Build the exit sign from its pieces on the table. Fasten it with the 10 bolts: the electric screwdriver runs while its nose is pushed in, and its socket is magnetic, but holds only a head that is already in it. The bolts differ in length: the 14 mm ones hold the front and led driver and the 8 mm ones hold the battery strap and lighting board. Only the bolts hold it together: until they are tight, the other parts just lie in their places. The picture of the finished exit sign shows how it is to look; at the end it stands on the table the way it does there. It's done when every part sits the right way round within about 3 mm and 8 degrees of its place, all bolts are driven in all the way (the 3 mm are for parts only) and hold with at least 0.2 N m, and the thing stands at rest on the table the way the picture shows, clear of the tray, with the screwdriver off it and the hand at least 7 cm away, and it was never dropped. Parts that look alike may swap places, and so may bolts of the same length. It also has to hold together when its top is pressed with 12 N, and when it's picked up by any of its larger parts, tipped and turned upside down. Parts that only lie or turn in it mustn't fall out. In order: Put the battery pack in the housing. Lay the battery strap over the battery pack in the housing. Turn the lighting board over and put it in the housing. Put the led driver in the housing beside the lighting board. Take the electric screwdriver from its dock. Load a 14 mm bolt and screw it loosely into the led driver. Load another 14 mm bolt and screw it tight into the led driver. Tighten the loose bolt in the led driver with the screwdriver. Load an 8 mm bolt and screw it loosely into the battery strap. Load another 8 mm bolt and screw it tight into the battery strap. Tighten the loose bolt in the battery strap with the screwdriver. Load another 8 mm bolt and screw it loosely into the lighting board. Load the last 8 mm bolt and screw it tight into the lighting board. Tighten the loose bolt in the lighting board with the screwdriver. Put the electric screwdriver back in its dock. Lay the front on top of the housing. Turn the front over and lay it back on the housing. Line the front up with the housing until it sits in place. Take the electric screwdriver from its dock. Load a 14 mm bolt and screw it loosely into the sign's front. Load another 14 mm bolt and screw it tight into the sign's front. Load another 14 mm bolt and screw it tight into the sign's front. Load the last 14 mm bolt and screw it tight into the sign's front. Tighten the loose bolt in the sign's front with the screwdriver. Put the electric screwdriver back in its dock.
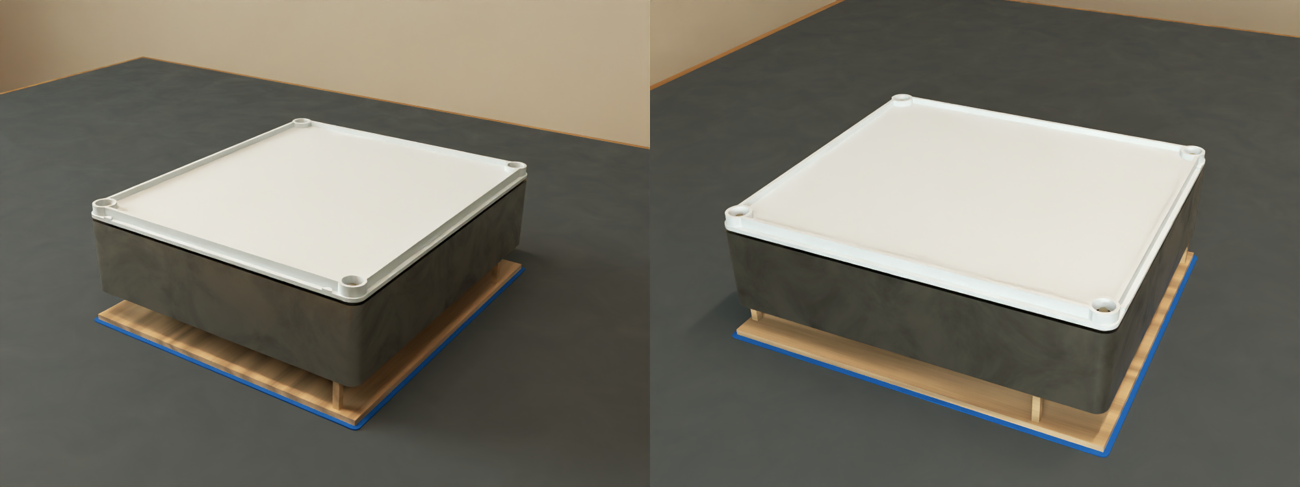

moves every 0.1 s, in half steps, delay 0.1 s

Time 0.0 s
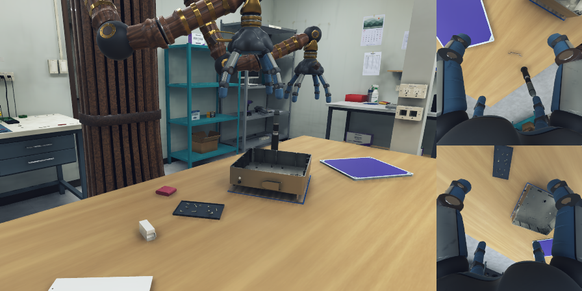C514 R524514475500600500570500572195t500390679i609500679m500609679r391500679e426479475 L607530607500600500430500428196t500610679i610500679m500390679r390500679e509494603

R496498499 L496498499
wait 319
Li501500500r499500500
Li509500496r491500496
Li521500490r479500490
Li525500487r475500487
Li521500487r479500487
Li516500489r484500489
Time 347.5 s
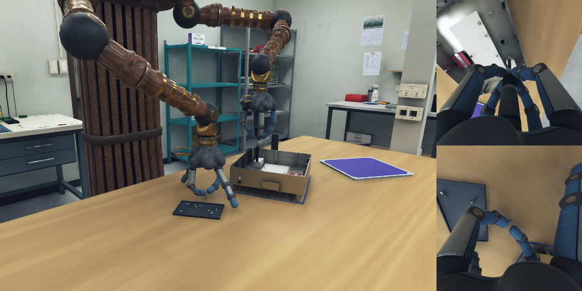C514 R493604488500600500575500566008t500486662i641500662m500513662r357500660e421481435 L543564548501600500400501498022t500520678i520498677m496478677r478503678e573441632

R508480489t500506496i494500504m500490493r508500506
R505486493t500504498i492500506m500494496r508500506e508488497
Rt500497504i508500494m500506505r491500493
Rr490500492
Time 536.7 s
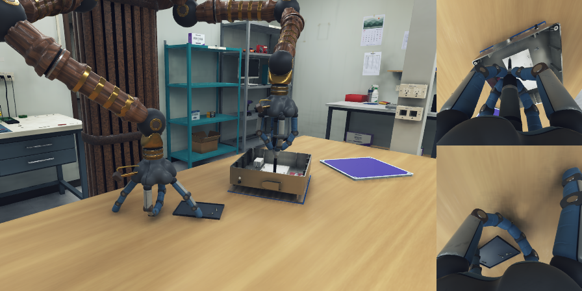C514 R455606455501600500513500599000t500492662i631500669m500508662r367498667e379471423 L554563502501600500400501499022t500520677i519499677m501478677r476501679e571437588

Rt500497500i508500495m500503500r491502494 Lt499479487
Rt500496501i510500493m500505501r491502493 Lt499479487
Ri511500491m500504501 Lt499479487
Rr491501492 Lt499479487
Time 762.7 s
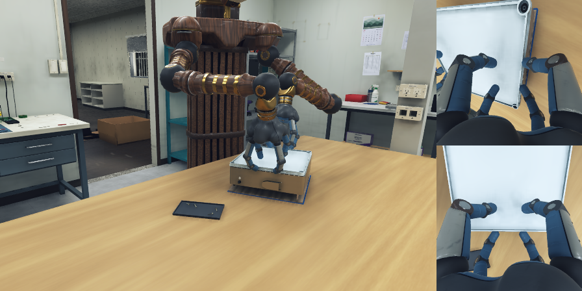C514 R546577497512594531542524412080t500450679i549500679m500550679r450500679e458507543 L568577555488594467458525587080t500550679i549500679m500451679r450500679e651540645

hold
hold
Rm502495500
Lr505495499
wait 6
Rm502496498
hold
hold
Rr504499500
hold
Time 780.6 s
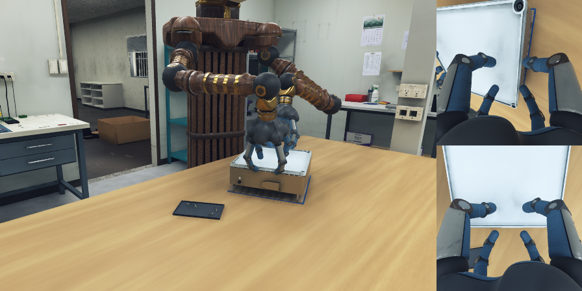C514 R546577495512594532543524413083t500449679i551500679m500552679r449500679e460506543 L569577557488594467457525587082t500551679i551500679m500450679r450500679e651541647

Rt500510497i487500497m500487497r514500496 Lt500485496i479500493m500522493r521500493
R501496504t500511497i484500496m500484496r516500496 Lt500489497i484500495m500515495r516500495
R501498506t500496501i504500501m500503501r495500501 Lt500507502i510500503m500489503r492499502
R501498506r490499503 L496496499r484498504
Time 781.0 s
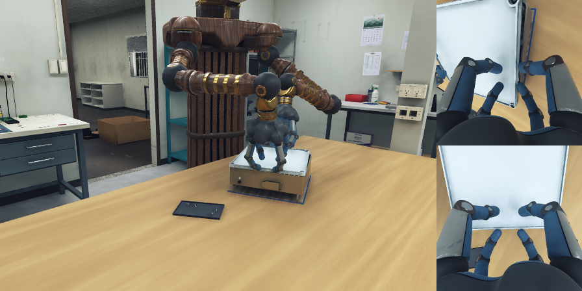C514 R546576495512594531543524413061t500459676i539500676m500540676r460501676e460506543 L569577557488594467457525587051t500538675i533500673m500468673r463502675e651541647

R501498508r488499503 Lt500509503r483498504
R501500508i504500501 L498498500r493499501
R501502508r493499501 L498498498i502500501r501500500
R499504508r493498502 L498498498
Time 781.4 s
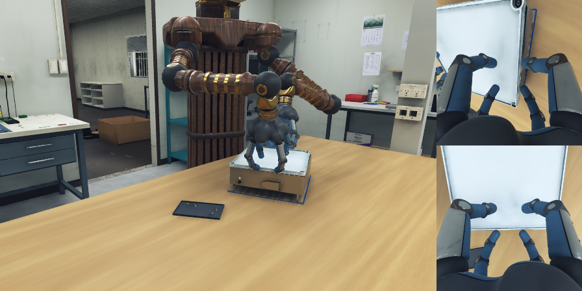C514 R547576496512594531543523413080t500450679i549500679m500549678r452501678e460506543 L568577556488594467457526587079t500549679i549500678m500451679r447499679e651541646

R499504510 L498500498
R501504510m500500501 L499498496
R501504510 L497498496
R501506510r495496502 Lr501500499
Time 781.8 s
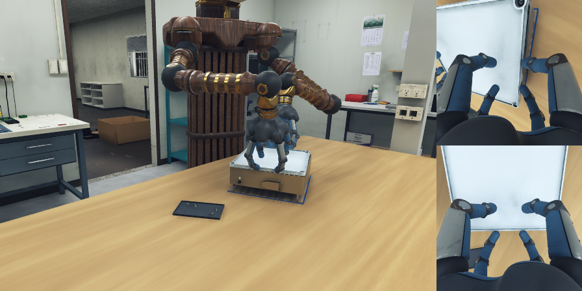C514 R547576496512594531543523413081t500450679i550500679m499550679r449502678e459506543 L568577555488594467457525587080t500550679i550500679m500451679r449500679e651541645

R499506510r496496502 L496500497r502500499
Re506500499 Lr503499499
Rm502499500r497495502 L498500498e502496498
R499508508m502498500r498495502 Lr504499500
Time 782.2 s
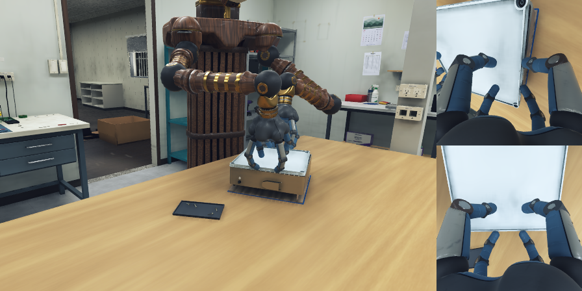C514 R547575497512595530543523412081t500450679i550500679m499551679r449502679e458506543 L568577555488594467457525587080t500550679i550500679m500451679r448501679e650541644

hold
Rr498494502 Lr504498500
Lr505498499
Rm502498499
Rr498493501 Lr505497499
Rm502498499 Lt500500501r505497499
Rr499493501
Rm502497499r499493501 Lr506497499
hold
Rr499492501 Lr506496499
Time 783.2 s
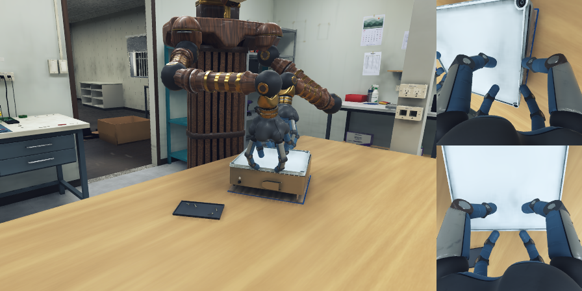C514 R547575497511595530543523413081t500450679i550500679m500550679r449501679e459505543 L568576555488594467457525587080t500550679i550500679m500451679r449501679e651540644

Lr507496499
hold
Rm502497500
Rr499492500 Lt500500499r507496498
L498500498498502502500
R500508512r500492500 L501500496
R500508512504504499500 L504500499498502500500r507495498
R502506512r502496500 L506500499498502500500
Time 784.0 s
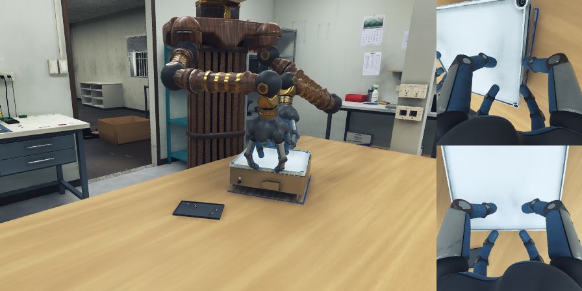C514 R547576497511595530543523412080t500450679i550500679m500550679r448498679e458505543 L568577555488594468458525587080t500550678i550500679m500451679r450501679e651540645

R503506510502504498500r503497500 L506500497498504500500
Rm501499500r504499500 L504498497t500501501r505496499
R503506508r505500500 L502498498498502500500t500498500i495500499m500504499r504500500
Rm499500500r504501500 L502500498t500494499i490500497m500509498r508501499
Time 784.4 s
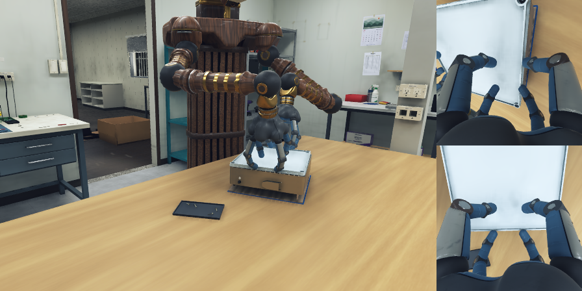C514 R547576497512595530541523411079t500450679i550500679m501549679r447497679e458506543 L570577554486594468460524588081t500551678i550500679m500450679r452499678e652540646

Rm499500500r504501500 Lt500491498i487500496m500513496r512501497
Rr505501500 Lt500494499i492500498m500508498r508500498
Rr505501500 Li498500500m500502500r504499500
Rm500501500 Lt500498500i503500502m500497502r501498501
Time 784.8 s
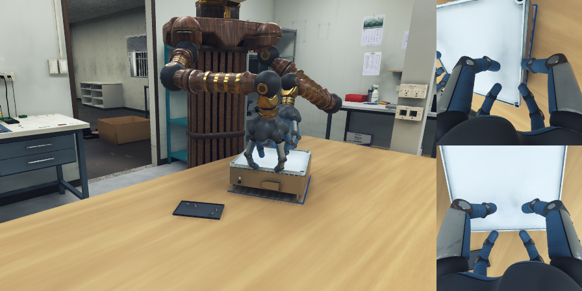C514 R547576498512595530541523412080t500450679i550500679m500549679r448499679e458506543 L570577554487594467460525588066t500547678i539500676m500461676r457502677e652540646

R503506506r505501499
Rr506501499 L498498498t500499500i503500501m500497501r500497500
Li503500501m500497501r499497500
Lt500499500i503500501m500497501
Rr507501499 Lt500500501i503500501m500497501r499498501
hold
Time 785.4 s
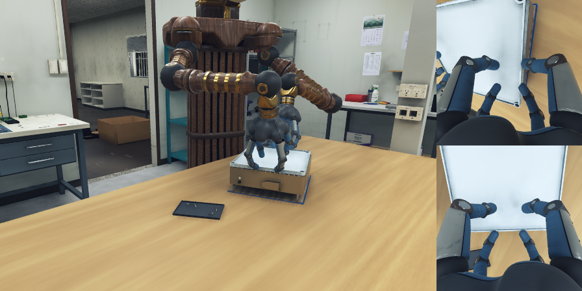C514 R547576498512595530540523411080t500450679i550500679m500550678r448500679e458506543 L570577554487594467460525588072t500548678i543500678m500456678r456502678e652540646

Rr508501499 Li502500500m500498500r498498501
hold
hold
Rm499500501r509501499 Lt500501499i501500500m500499500
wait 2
Rm499501501r509501498
Rr510501498 Lt500499500
hold
